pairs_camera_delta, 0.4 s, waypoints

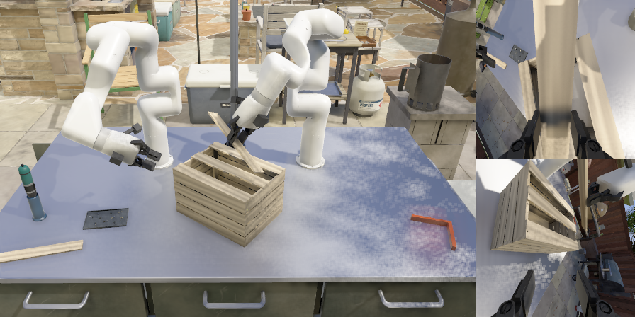R -279 6 1331, 89 39 25, 43 -48 -76, 58. L 0 -76 1386, -49 74 46, 70 2 71, 41. Camera 976, 0 -85 -53

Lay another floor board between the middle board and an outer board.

R: position x=-94 y=+53 z=-9 rotation rx=+10.4 ry=-1.9 rz=+16.1 | L: position x=-4 y=+42 z=+37 rotation rx=+4.7 ry=+1.9 rz=-27.7 grip=-9
